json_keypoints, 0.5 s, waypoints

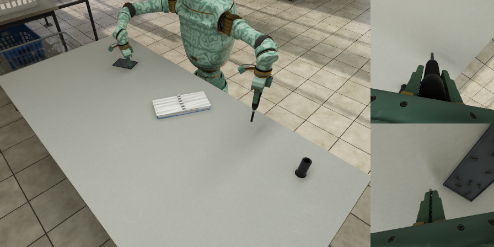R 528 -233 60, -11 5 -99, -30 -95 -1, 2. L 451 677 258, 0 1 -100, -94 -35 0, 34. Base. Camera 1275 1115 965, -48 -53 -70, -73 68 -1
{"right": {"points": [541.1, -238.5, 179.2, 531.6, -222.3, 60.1, 524.9, -243.1, 59.8]}, "left": {"points": [451.0, 676.4, 377.5, 425.5, 667.7, 257.5, 476.5, 686.6, 257.6]}, "base": [0.0, 0.0, 0.000]}

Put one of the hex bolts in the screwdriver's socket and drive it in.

{"right": {"points": [539.6, -196.9, 184.1, 533.3, -186.2, 64.3, 541.3, -204.5, 63.9]}, "left": {"points": [450.8, 676.6, 378.3, 430.1, 669.6, 258.2, 471.7, 685.0, 258.3]}, "base": [0.0, -0.1, 0.000]}
